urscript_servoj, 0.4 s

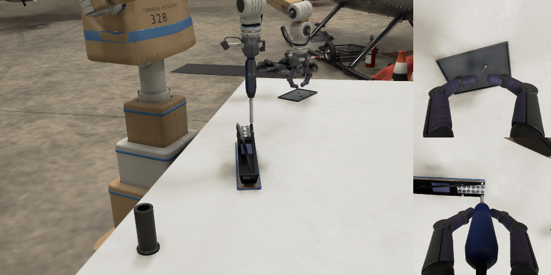R joints 108 3 -121 59 -73 31 29, 487 -162 189, -3 2 -100, -45 89 3, 25, tips 0 -22 146, 0 20 146. L joints 84 38 -108 64 -67 5 1, 453 388 31, 0 0 -100, 44 90 0, 17, tips 0 17 130, 0 -16 131. Torso joints 500. Base. Camera 1042 -1380 558, -47 80 -37, 87 49 -6
servoj([1.8901, 0.0567, -2.1122, 1.0319, -1.2697, 0.5473, 0.4997]) # right
rq_move(204) # right
set_thumb([0.000, -0.022, 0.146]) # right
set_index([0.000, 0.020, 0.146]) # right
servoj([1.4669, 0.6570, -1.8936, 1.1084, -1.1682, 0.0846, 0.0257]) # left
rq_move(221) # left
set_thumb([0.000, 0.017, 0.130]) # left
set_index([0.000, -0.016, 0.131]) # left
set_torso([0.500])
set_base([0.000, 0.000, 0.0000])

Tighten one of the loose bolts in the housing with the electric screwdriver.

servoj([1.8891, 0.0535, -2.1142, 1.0259, -1.2700, 0.5496, 0.4972]) # right
rq_move(234) # right
set_thumb([0.000, 0.007, 0.133]) # right
set_index([0.000, -0.019, 0.124]) # right
servoj([1.4667, 0.6563, -1.8938, 1.1070, -1.1681, 0.0851, 0.0252]) # left
rq_move(222) # left
